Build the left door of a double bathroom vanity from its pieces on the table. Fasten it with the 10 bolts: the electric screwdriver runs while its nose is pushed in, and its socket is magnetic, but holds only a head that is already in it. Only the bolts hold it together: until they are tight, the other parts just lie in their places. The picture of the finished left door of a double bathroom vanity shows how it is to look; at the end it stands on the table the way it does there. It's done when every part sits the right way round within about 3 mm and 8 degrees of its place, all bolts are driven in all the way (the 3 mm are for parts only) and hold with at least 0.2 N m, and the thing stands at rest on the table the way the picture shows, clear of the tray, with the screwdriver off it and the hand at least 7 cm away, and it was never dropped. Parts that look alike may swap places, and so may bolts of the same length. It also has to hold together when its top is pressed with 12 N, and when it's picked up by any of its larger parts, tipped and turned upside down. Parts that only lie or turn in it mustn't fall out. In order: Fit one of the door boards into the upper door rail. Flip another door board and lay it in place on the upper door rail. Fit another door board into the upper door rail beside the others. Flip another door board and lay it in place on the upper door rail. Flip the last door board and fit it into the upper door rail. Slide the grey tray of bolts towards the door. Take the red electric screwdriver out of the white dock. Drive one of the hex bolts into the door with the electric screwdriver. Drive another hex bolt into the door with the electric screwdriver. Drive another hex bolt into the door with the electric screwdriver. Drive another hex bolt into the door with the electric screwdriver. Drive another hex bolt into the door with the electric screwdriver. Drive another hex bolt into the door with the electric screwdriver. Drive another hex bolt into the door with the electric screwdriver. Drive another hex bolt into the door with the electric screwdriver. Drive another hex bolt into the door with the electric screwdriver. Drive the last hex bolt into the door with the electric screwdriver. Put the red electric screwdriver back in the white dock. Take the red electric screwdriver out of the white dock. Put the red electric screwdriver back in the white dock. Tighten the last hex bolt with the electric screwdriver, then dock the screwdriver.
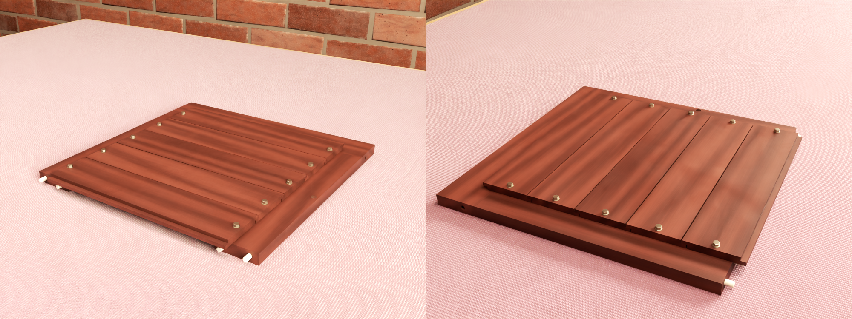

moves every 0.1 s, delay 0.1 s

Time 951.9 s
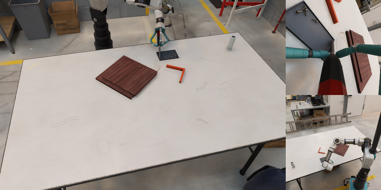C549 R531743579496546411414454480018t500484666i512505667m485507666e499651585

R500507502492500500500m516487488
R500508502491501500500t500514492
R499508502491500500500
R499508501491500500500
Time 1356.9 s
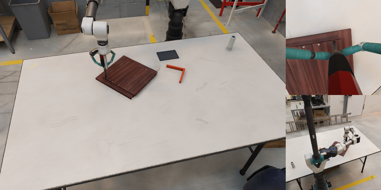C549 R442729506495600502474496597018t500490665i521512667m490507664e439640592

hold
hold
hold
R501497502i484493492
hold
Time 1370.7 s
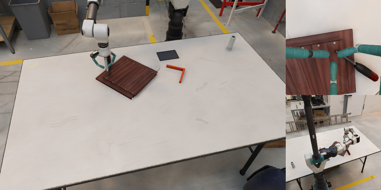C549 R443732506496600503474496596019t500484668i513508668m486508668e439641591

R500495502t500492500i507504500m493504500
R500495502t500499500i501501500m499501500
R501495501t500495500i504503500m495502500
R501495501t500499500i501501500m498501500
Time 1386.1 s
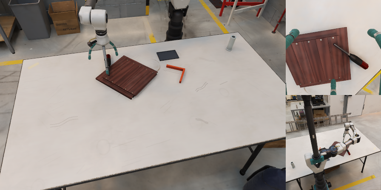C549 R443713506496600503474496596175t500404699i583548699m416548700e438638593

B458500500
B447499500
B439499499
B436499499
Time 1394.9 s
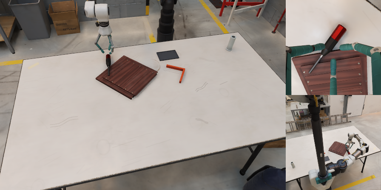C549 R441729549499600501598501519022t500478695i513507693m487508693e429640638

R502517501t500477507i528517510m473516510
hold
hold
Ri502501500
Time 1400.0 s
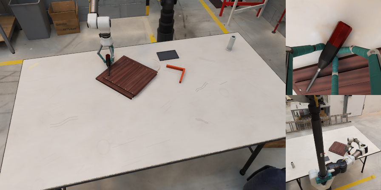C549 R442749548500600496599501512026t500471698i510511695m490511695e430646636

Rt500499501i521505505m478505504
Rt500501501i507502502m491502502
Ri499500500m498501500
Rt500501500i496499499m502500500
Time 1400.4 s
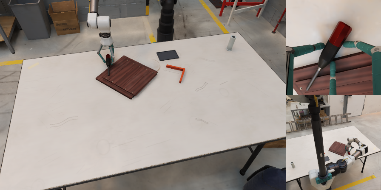C549 R442748548500600496599501511053t500469700i530516701m470516700e430646636

Ri496499499m503500500
hold
Rt500502499m503499500
Rm503499500
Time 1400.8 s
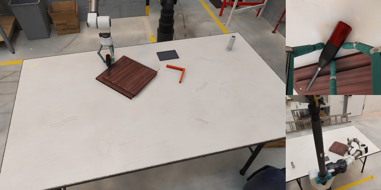C549 R442748548500600496599501511049t500469700i526515700m472516700e430646636

Rt500502499m503499500
Rm503499499
Rm503499499
hold
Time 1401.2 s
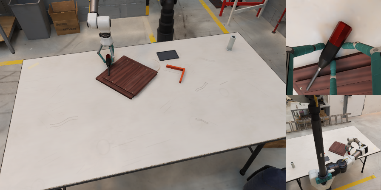C549 R442748548500600496599501511047t500470699i526515700m474515699e430646636

hold
Rt500501500i498498500m502499500
Rt500501500i496497500m504498500
Rt500499500i496497500
Ri495498500m504497500
Rt500501500i495497500m504497500
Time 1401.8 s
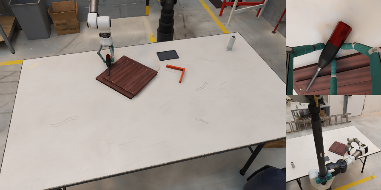C549 R442749548500600496599501512042t500469700i523513700m478514699e430646636

Rt500501500i495497500
Ri495497500m504497500
Rt500501500i500500499m504497500
Rm504497500
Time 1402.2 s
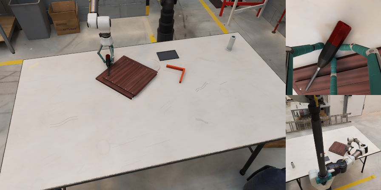C549 R442749548500600496599501512037t500468700i518511700m481511700e430646636

Ri502500500m504497500
Rm505496499
Rm505496499
Rm505496500
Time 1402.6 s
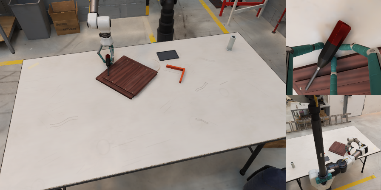C549 R442749548500600496599501512036t500468700i519511700m484510700e430646636

Rm505496499
Rm506495499
Rm506495499
Rm506495499
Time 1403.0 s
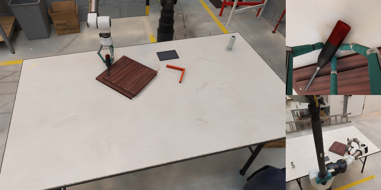C549 R442749548500600496599501512035t500467700i520511700m487509701e430646636

Rm506495499
Rm507494499
hold
Rm507493498
Rt500502499m508493498
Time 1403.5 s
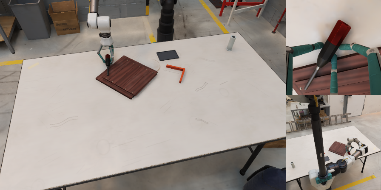C549 R442749548500600496599501512033t500467700i520511700m490508702e430646636

Rt500513497i485492495m517488492
Rt500526492i472484488m529481484
Rt500535489i465480483m536475477
Rt500535488i477482488m529473480
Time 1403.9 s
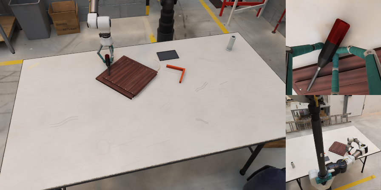C549 R442749548500600496599501511021t500469699i508507696m500508698e430646636

Rm525472481
Rt500532490i477482488m524471482
Ri477481488m523470482
Rm523469482
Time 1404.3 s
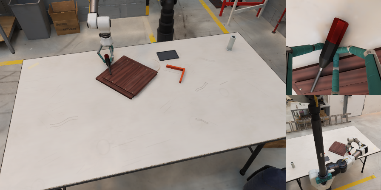C549 R442749548500600496599501512020t500469699i509507696m501508698e430646636

Ri478481488m522469482
Rm521469482
Rm521468482
Ri479482489m520468483
hold
Ri480482489m519468482
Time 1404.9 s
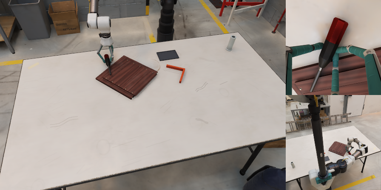C549 R442749548500600496599501512020t500468699i509506696m501507698e430646636

Ri481482489m519467482
Rm518467483
Rt500534489i482483490m518467483
Rm517467483
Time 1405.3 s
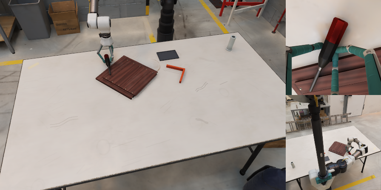C549 R442749548500600496599501512019t500467699i509505696m500506698e430646636

Rm517466483
Ri483484491m516466483
Ri484484491
hold
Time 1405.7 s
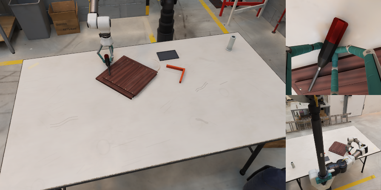C549 R442749548500600496599501512019t500466699i508505696m500505698e430646636

R501494501i485484492m516466484
R501490501i485483492m516467484
R501482501i486483492
R501473502
R501465502
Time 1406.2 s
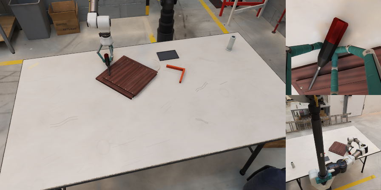C549 R442747548500600496599501512019t500466699i508504696m499505698e430645637

R501459502i487483492
R501456502i487482492m515468485
R501455502e498489504
R500455502
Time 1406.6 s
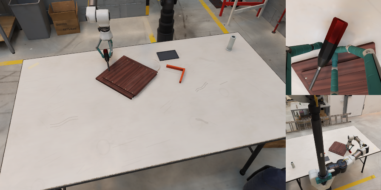C549 R442736548500600496599501512019t500466699i509504696m500504698e429643639

R500455502t500536489i487482492
R501456502500500500500
R502458501i488481492
R502468501m514469486
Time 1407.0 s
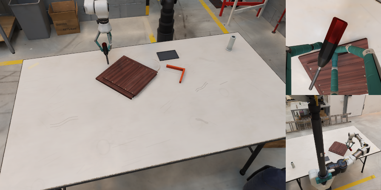C549 R442721548500600496599500512019t500466699i509504696m500504698e428639641

R501480502
hold
Ri488481492m513470486
hold
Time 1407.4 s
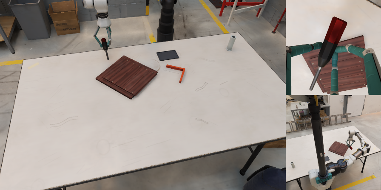C549 R442715548500600496599500512019t500465699i509503696m500504698e427638641

Ri488480492
Rm513470487
hold
Rm512470487
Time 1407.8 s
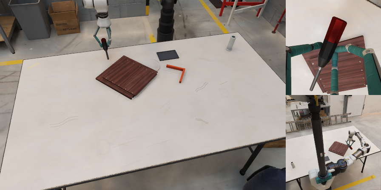C549 R442715548500600496599500512019t500465699i510503696m501504698e427638641

Rt500537488
hold
hold
hold
hold
Rm511471487
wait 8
Rm511471488
hold
hold
hold
hold
Ri487480491
Rm510471488
hold
hold
hold
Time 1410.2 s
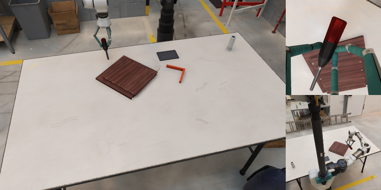C549 R442715548500600496599500512019t500465699i510503696m501504698e427638641

hold
Rt500538488
hold
hold
hold
hold
hold
hold
hold
hold
hold
hold
hold
hold
Rm509471489
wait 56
R501491501
R502479501
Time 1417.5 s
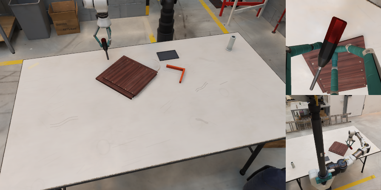C549 R442715548500600496599500512019t500465699i510503696m500504698e427638641

R502463501
R502447502
R502437502
R501432502
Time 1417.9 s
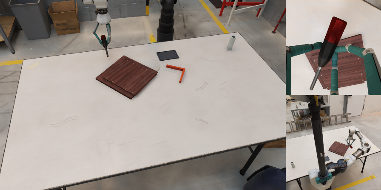C549 R442707548500600496599500512019t500465699i510503696m500504698e428636641

R501434501
R501442501
R501455502
R501472502
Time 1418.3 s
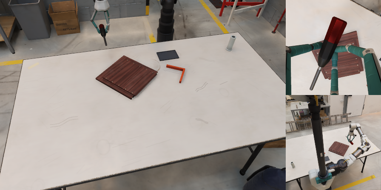C549 R442686548500600495599500511019t500465699i510503696m500504698e429632639

hold
hold
hold
hold
